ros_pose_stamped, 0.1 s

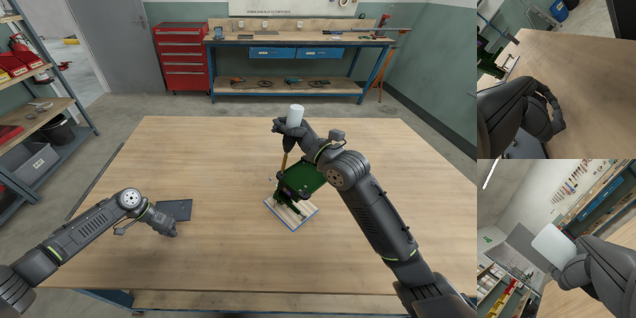R 562 -98 390, 34 94 2, 94 -34 2, 0, tips 15 42 99, 17 45 104, 4 36 100, -11 40 102, -25 62 92. L 430 252 8, 1 0 -100, 16 99 0, 0, tips 15 -34 90, 17 -45 91, 6 -37 53, -8 -36 47, -18 -35 43. Base. Camera 136 1 669, 72 0 -69, 0 -100 0
right_pose: {position: {x: 0.5620, y: -0.0976, z: 0.3900}, orientation: {x: -0.569, y: -0.408, z: -0.587, w: 0.405}}
right_gripper: {position: 0.0000}
right_thumb: {thumb_x: 0.0150, thumb_y: 0.0424, thumb_z: 0.0985}
right_index: {index_x: 0.0173, index_y: 0.0453, index_z: 0.1042}
right_middle: {middle_x: 0.0041, middle_y: 0.0363, middle_z: 0.1000}
right_ring: {ring_x: -0.0107, ring_y: 0.0403, ring_z: 0.1023}
right_little: {little_x: -0.0251, little_y: 0.0623, little_z: 0.0917}
left_pose: {position: {x: 0.4300, y: 0.2516, z: 0.0083}, orientation: {x: 0.082, y: 0.997, z: 0.002, w: 0.003}}
left_gripper: {position: 0.0000}
left_thumb: {thumb_x: 0.0153, thumb_y: -0.0336, thumb_z: 0.0898}
left_index: {index_x: 0.0168, index_y: -0.0449, index_z: 0.0912}
left_middle: {middle_x: 0.0055, middle_y: -0.0374, middle_z: 0.0533}
left_ring: {ring_x: -0.0083, ring_y: -0.0359, ring_z: 0.0473}
left_little: {little_x: -0.0185, little_y: -0.0349, little_z: 0.0429}
base: {forward: 0.0000, left: 0.0000, turn_left: 0.000}

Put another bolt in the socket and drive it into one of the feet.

right_pose: {position: {x: 0.5620, y: -0.0979, z: 0.3905}, orientation: {x: -0.571, y: -0.409, z: -0.586, w: 0.404}}
right_thumb: {thumb_x: 0.0226, thumb_y: 0.0673, thumb_z: 0.0807}
right_index: {index_x: 0.0163, index_y: 0.0181, index_z: 0.0871}
right_middle: {middle_x: 0.0041, middle_y: 0.0353, middle_z: 0.0993}
right_ring: {ring_x: -0.0099, ring_y: 0.0395, ring_z: 0.1025}
right_little: {little_x: -0.0239, little_y: 0.0623, little_z: 0.0917}
left_pose: {position: {x: 0.4270, y: 0.2518, z: -0.0015}, orientation: {x: 0.108, y: 0.994, z: 0.002, w: 0.003}}
left_thumb: {thumb_x: 0.0153, thumb_y: -0.0386, thumb_z: 0.0878}
left_index: {index_x: 0.0172, index_y: -0.0391, index_z: 0.0879}
left_middle: {middle_x: 0.0055, middle_y: -0.0374, middle_z: 0.0535}
left_ring: {ring_x: -0.0083, ring_y: -0.0359, ring_z: 0.0470}
left_little: {little_x: -0.0181, little_y: -0.0349, little_z: 0.0434}
